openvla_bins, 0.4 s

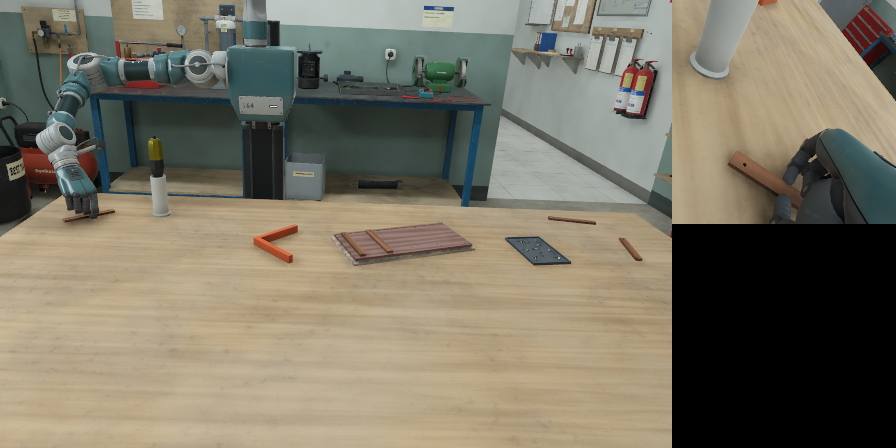R -651 -15 1339, -3 93 38, 71 28 -65, 3, tips 17 35 106, 18 61 107, 7 45 63, -10 43 56, -22 42 51. Base. Camera 527, 4 -92 -38

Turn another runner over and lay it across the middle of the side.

131 72 104 128 128 128 0 128 129 128 128 127 127 128 128 128 128 128 128 128 128 128 128 128 128
